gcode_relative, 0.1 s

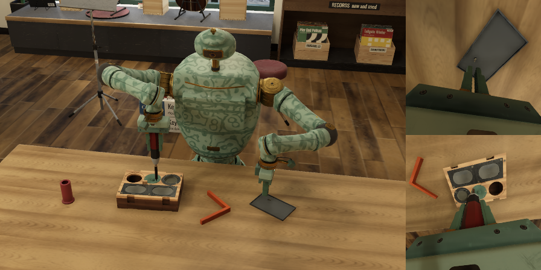R 555 -165 217, 2 0 -100, 10 -100 0, 31. L 520 253 42, 0 0 -100, 99 -12 0, 7. Base. Camera 1923 235 1089, -85 -14 -50, -16 99 1

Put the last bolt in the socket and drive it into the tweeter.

T1 G91 G1 X0.2 Y0.4 Z-1.4 A0.0 B0.0 C0.0 S21.4
T2 G91 G1 X0.3 Y1.8 Z-6.4 A0.0 B0.0 C0.0 S8.6
